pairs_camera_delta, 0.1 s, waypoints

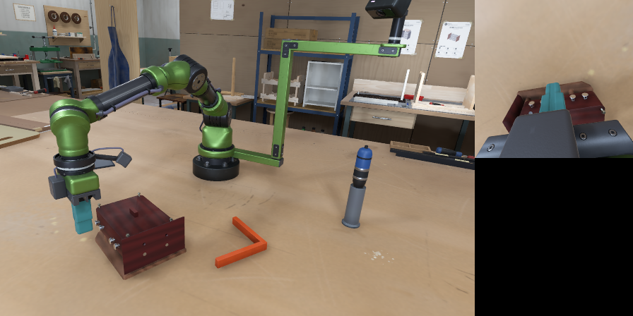R -309 136 631, -6 94 35, -67 -29 69, 0. Camera 450, 5 -94 -35

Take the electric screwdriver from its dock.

position x=+11 y=-18 z=-7 rotation rx=+0.4 ry=-4.0 rz=-2.0 grip=+14
